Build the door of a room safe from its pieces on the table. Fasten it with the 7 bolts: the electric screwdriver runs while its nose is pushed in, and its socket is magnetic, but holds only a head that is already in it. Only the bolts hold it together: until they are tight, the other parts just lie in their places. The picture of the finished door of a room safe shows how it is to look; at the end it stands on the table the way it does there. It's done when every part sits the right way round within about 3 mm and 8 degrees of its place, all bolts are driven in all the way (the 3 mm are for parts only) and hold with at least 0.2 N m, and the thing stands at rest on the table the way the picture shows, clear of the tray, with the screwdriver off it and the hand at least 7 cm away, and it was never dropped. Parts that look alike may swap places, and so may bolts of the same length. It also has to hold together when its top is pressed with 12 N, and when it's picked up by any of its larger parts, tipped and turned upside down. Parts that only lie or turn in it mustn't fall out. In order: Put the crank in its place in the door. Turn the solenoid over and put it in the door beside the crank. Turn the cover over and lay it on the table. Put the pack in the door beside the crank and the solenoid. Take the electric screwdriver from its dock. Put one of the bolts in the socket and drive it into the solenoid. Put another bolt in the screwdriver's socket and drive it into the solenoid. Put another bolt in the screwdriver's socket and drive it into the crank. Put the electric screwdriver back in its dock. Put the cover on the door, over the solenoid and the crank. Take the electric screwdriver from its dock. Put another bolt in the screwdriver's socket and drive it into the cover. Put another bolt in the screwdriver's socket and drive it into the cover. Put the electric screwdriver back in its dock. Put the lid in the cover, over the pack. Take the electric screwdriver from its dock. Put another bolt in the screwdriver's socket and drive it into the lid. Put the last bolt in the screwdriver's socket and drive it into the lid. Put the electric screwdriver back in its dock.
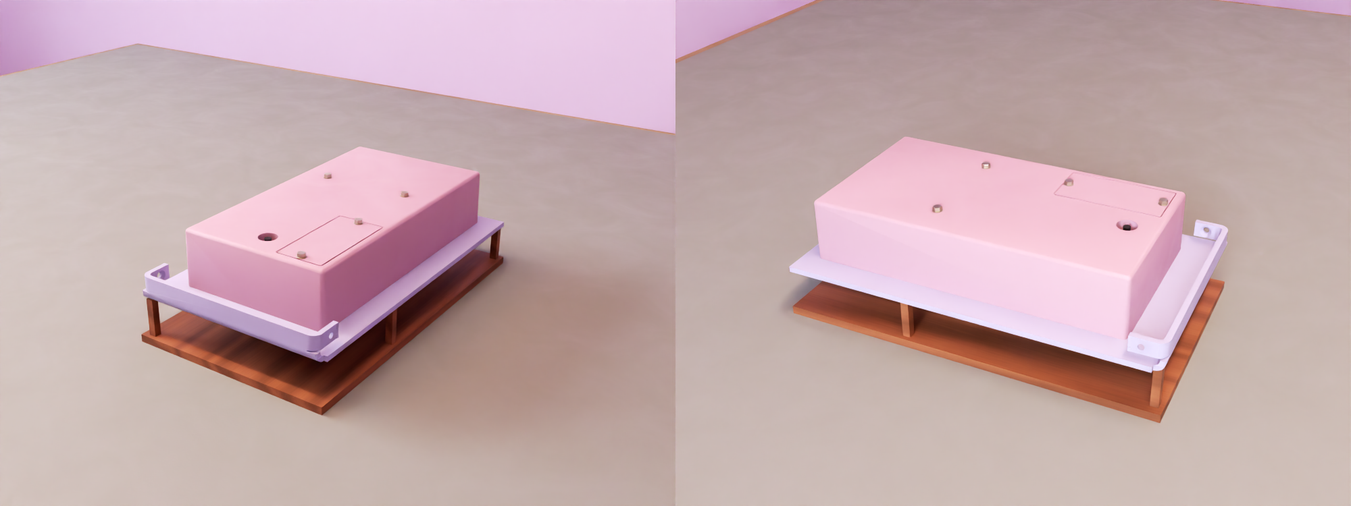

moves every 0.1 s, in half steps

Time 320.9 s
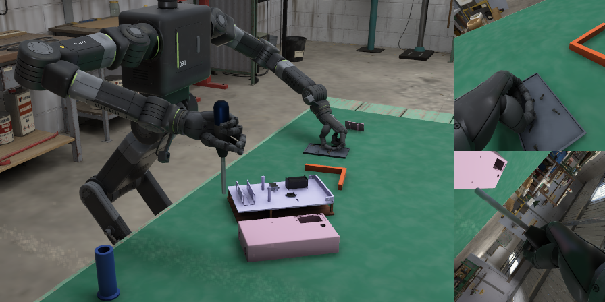C521 R503606535552504415584511552000t516548622i523558624m505552624r490537575l478536573e388566572 L592676704486594468412503547000t518461605i519448607m507456564r490458558l479459552e537606791

L499500501t502486492i503513491m500499500r500499499
L501498501m500499499l500499499
L501492501m500500498r500499498
L501486501
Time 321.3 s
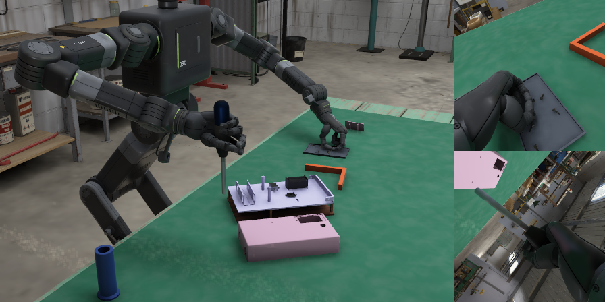C521 R503606535552505415584511552000t516548622i523558624m505552624r490537575l478536573e388566572 L592676704486594468412502547000t518461606i519448608m507455564r490457557l479458552e537606791

L500484500m500500499
L500486500
L500490503
hold
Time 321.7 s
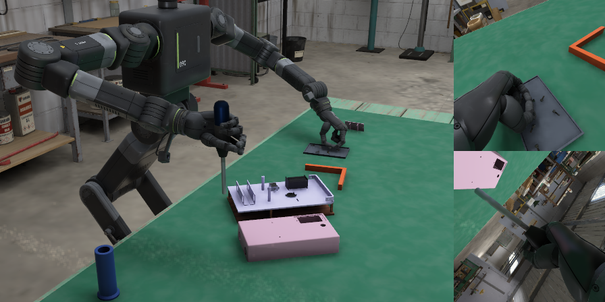C521 R503606535552505415584511552000t516548622i523558624m505552624r490537575l478536573e388566572 L592673704486594468412503547000t518461606i519448608m507455563r490457556l478458551e537605792

hold
hold
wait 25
R504498507 L500494500
R512498516503500500500 L500482497499500501500
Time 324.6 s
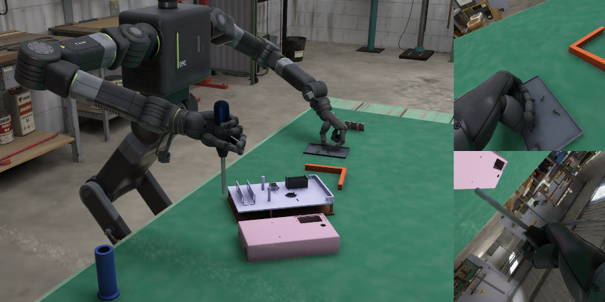C521 R503606535552505415584511552000t516548622i523558624m505552624r490537575l478536573e388566572 L592673704486594468412502547000t518461606i519448608m507455563r490457556l478458551e537604792

R525498534504502499500 L499466490494502506500
R541496555509504497500 L496454473490506513500
R552498575511506497500 L494448453484510521500
R563498589514506495500 L493450429478512529500
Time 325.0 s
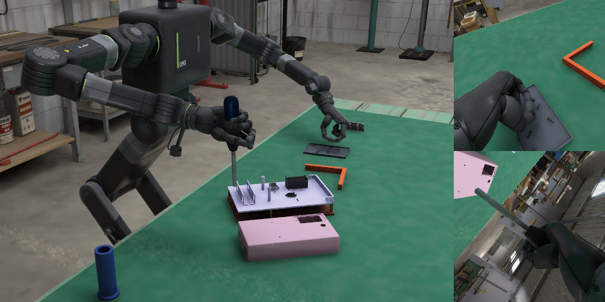C521 R510606544551507414586507551000t516548622i523558624m505552624r490537575l478536573e393570569 L591665699478590463413499550000t518461606i519448608m507455563r490457556l478458551e539603791

R566498595516508493500 L491454412472516538500
R564496596517510492500 L484456402468518542500
R564494599519510493500 L477460398467520543500
R567494602520510492500e616560483 L471468395467520543500
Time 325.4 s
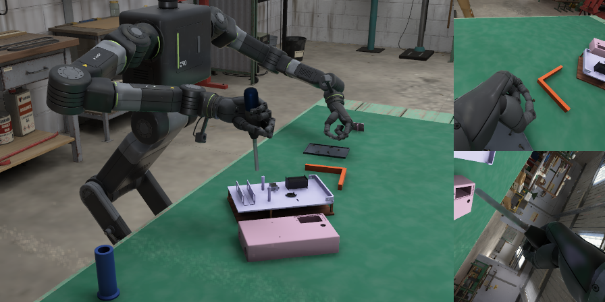C521 R523607563546514412589498546000t516548622i523558624m505552624r490537575l478536573e409581564 L587656680451572451421488561000t518461606i519448608m507455563r490457556l478458551e544610779

R570494605520510492500 L468476392467520543500
R570492602519510491500 L466480392468518542500
R567492599520510492500e640558516 L463482397471516539500
R567490599519510491500 L457480406474514533500
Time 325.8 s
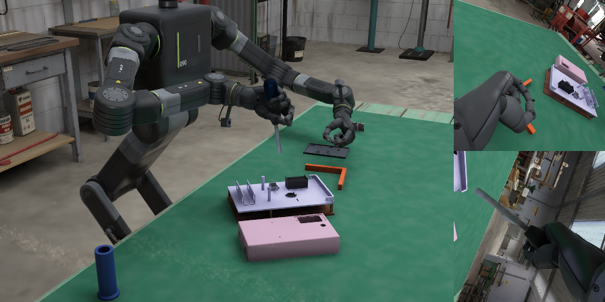C521 R535606580541522412591488540000t516548622i523558624m505552624r490537575l478536573e436593565 L581652661430547446433482572000t518461606i519449608m507455563r490457556l478458551e547620757

R564494596517510492500 L455480427481510524500
R567498596517510492500e632544554 L453484448488504514500
R569504595517508492500 L457490467
R567510593516508493500 L464494479499500501500
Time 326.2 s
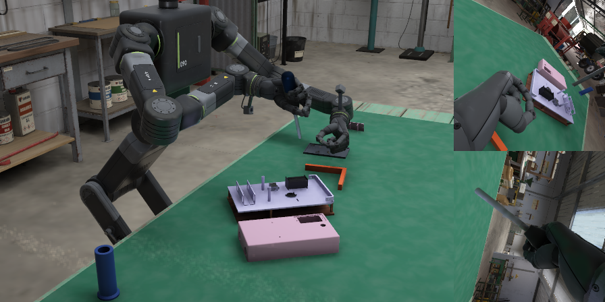C521 R550606601536531412593478531000t516548622i523558624m505552624r490537575l478536573e461602575 L571648646421529446440482578000t518461606i519449607m507455563r490457556l478458551e545624749

R558520586514506495500e592534570 L473494487
R544532569510504496500 L486496494
R530536546506502497500
R516534529
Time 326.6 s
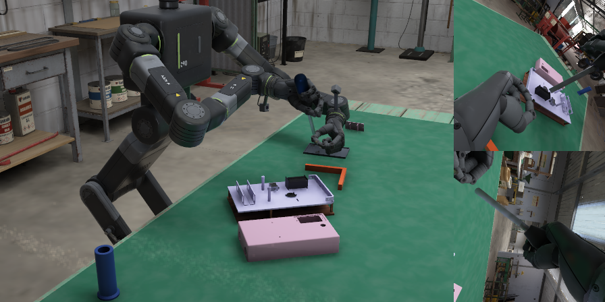C521 R560612616534535413593473526000t516548622i523558624m505552624r490537575l478536573e475609587 L568648644421529446440482578000t518461606i519449607m507455563r490457556l478458551e544625749

R507522516
L497498500
hold
hold
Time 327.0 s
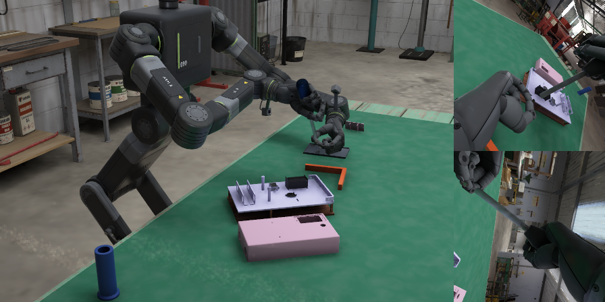C521 R561616618534536413593473526000t516548622i523558624m505552624r490537575l478536573e476610589 L568648644421529446440482578000t518461606i519449607m507455563r490457556l478458551e544625749

hold
hold
hold
hold
Rt500504498
hold
hold
hold
R497498500
hold
hold
hold
hold
hold
hold
hold
Rt499504499
hold
hold
Rt500505498
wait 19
L496494498
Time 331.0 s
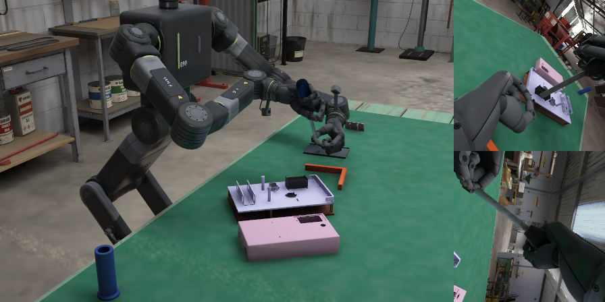C521 R561616617534536413593473526000t516547622i523558624m505552624r490537575l478536573e476610589 L568648644421529446440482578000t518461606i519449607m507455563r490457556l478458551e544625749

L494488497
L496482496
L496480496
L497484497
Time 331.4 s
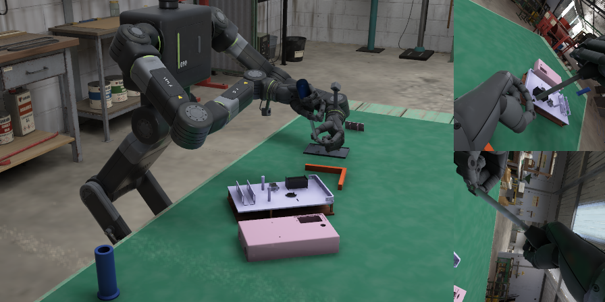C521 R561616617534536413593473526000t516547622i523558624m505552624r490537575l478536573e476610589 L567645644421529446440482578000t518461606i519449607m507455563r490457556l478458551e545624750

L496488498
L497490497
L497490497
Le506494500
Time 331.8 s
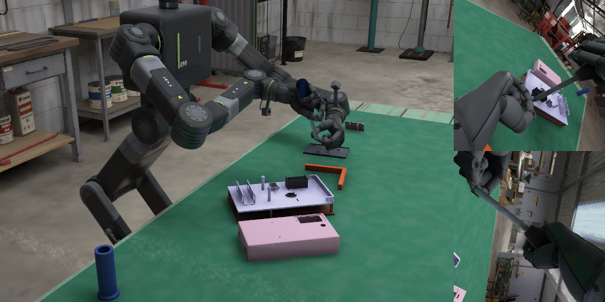C521 R561616617534536413593473526000t516547622i523558624m505552624r490537575l478536573e476610589 L567644643421529446440482578000t518461606i519449607m507455563r490457556l478458551e545624750

hold
hold
L496496498
Lt502486491
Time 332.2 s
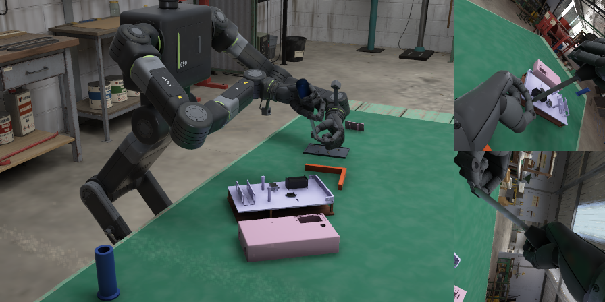C521 R561616617535536413593473526000t516547622i523558624m505552624r490537575l477536573e476610588 L567644643421529446440482578000t518461606i519449608m507455563r490457556l478458551e546623750

hold
hold
L496498498
Li503513491
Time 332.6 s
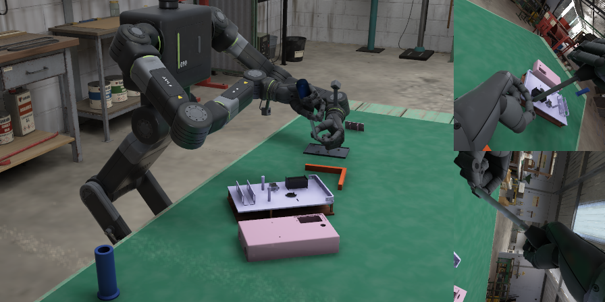C521 R561616617535536413593473526000t516547622i523558624m505552624r490537575l478536573e476610588 L567644643421529446440482578000t517461606i519448608m507455563r490457556l478458551e546623750

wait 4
Rt499504498
hold
L497498500
Rt499504499 L496496501
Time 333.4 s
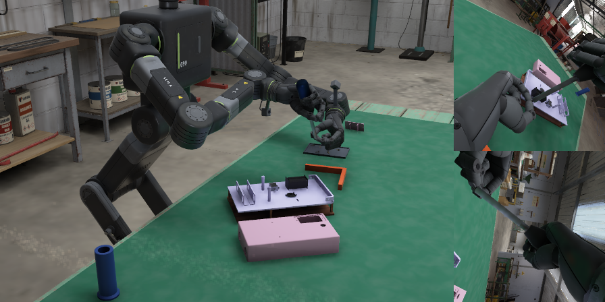C521 R561616617534535413593473526000t516547622i523558624m505552624r490537575l478536573e476610589 L567644643421529446440482578000t517461606i519448608m507455563r490457556l478458551e546623750

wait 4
Rt500505498
hold
L497498497
hold
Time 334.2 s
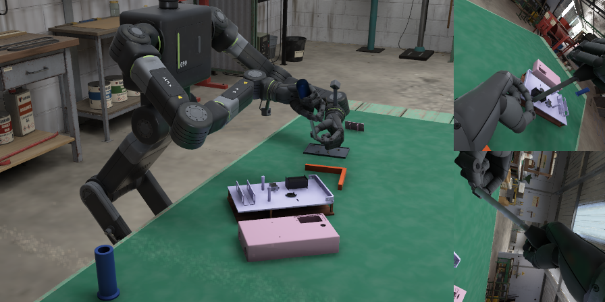C521 R561616617535536413593473526000t516547623i523558624m505552624r490537575l478536573e476610589 L567643643421529446440482578000t517461606i519448608m507455563r490457556l478458551e546623750

L496496498
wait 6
L497496497
Li503512492
hold
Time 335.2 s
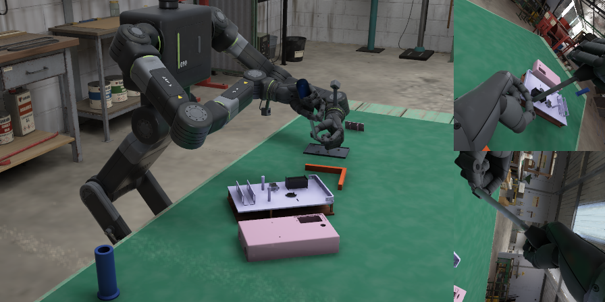C521 R561616617535536413593473526000t516547623i523558624m505552624r490537575l478536573e476610588 L567643643421529446440482578000t517461606i519448608m507455563r490457556l478458551e546623750

L496496498
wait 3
L496494498
L494492497
L494490497
L493490496
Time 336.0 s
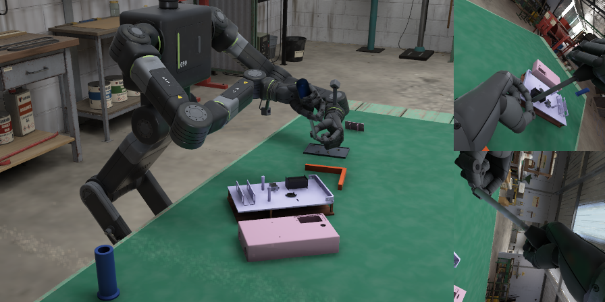C521 R561616617535536413593473526000t516547623i523558624m505552624r490537575l478536573e476610588 L567643643421529446440482578000t517461606i519448608m507455563r490457556l478458551e546623750

L493488496
L493486496
L493486496
hold
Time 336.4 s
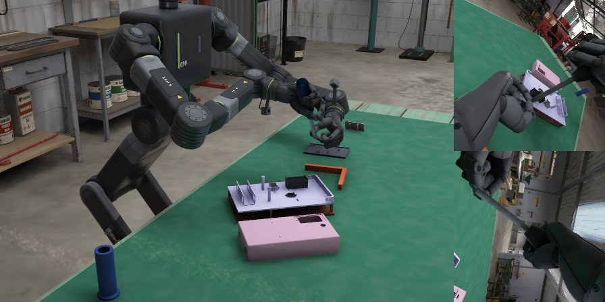C521 R561615617535536414593473526000t516547623i523558624m505552624r490537575l477536573e476610588 L566642642421529446440482578000t517461606i519448608m507455563r490457556l478458551e546623750

Lt503486491
L496490496
hold
hold
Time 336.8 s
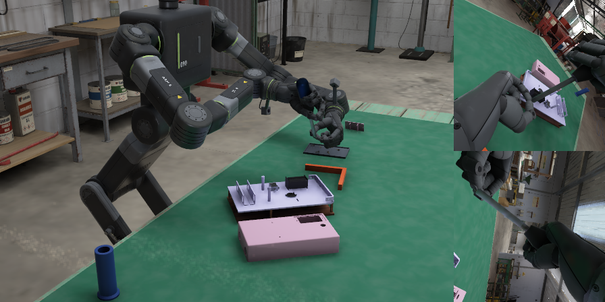C521 R561615617535536414593473526000t516547623i523558624m505552624r490537575l477536573e476610588 L566642642421529446440481578000t517461606i519449607m507455563r490457556l478458551e546623750

hold
L494490497
L493488496
L494488494
